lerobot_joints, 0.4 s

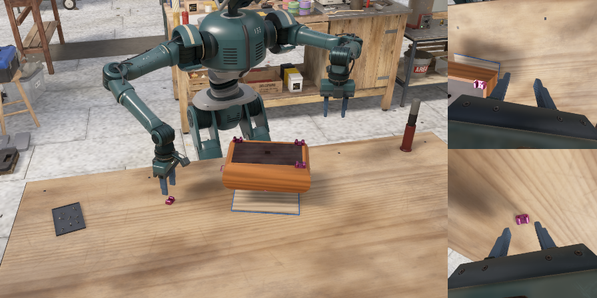R joints 81 74 -105 93 -94 66 -25, 414 -447 67, 0 0 -100, 71 -71 0, 50. L joints 88 26 -75 77 85 -103 17, 541 140 272, 0 0 -100, 53 85 0, 49. Torso joints 403. Base. Camera 1642 -782 994, -78 35 -53, 42 91 -3
{"right_j1.pos": 81.0, "right_j2.pos": 74.2, "right_j3.pos": -105.4, "right_j4.pos": 93.3, "right_j5.pos": -94.1, "right_j6.pos": 66.4, "right_j7.pos": -24.8, "right_grip.pos": 45, "left_j1.pos": 88.2, "left_j2.pos": 26.4, "left_j3.pos": -75.5, "left_j4.pos": 76.9, "left_j5.pos": 85.2, "left_j6.pos": -103.1, "left_j7.pos": 17.4, "left_grip.pos": 45, "t1.pos": 403.1, "forward.pos": 0.0, "left.pos": 0.0, "turn_left.pos": 0.0}

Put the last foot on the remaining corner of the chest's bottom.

{"right_j1.pos": 79.9, "right_j2.pos": 73.7, "right_j3.pos": -105.5, "right_j4.pos": 92.4, "right_j5.pos": -94.1, "right_j6.pos": 65.1, "right_j7.pos": -22.2, "right_grip.pos": 45, "left_j1.pos": 88.2, "left_j2.pos": 26.4, "left_j3.pos": -75.5, "left_j4.pos": 76.9, "left_j5.pos": 85.2, "left_j6.pos": -103.1, "left_j7.pos": 17.4, "left_grip.pos": 45, "t1.pos": 402.9, "forward.pos": 0.0, "left.pos": -0.1, "turn_left.pos": 0.0}
